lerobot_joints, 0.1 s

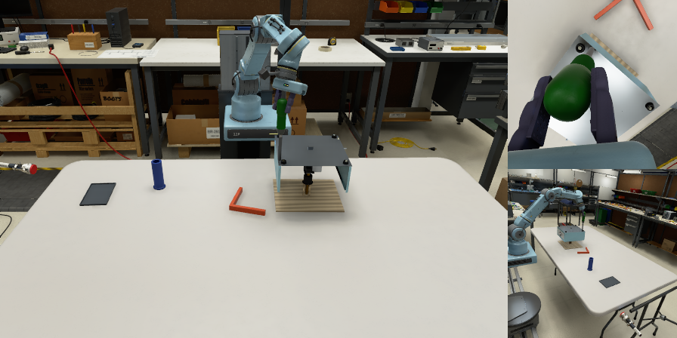R joints -14 40 -3 56 -41 85 -149, 714 85 384, 29 -25 -93, -65 -76 0, 34. Torso joints 513. Base. Camera 1881 -39 811, -87 4 -49, 4 100 1
{"j1.pos": -13.7, "j2.pos": 39.5, "j3.pos": -2.7, "j4.pos": 55.9, "j5.pos": -41.0, "j6.pos": 85.0, "j7.pos": -148.7, "grip.pos": 48, "t1.pos": 513.3, "forward.pos": 0.0, "left.pos": 0.0, "turn_left.pos": 0.0}

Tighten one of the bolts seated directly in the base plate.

{"j1.pos": -13.7, "j2.pos": 39.7, "j3.pos": -2.6, "j4.pos": 56.5, "j5.pos": -40.8, "j6.pos": 84.3, "j7.pos": -148.3, "grip.pos": 1, "t1.pos": 513.1, "forward.pos": 0.0, "left.pos": 0.0, "turn_left.pos": 0.0}
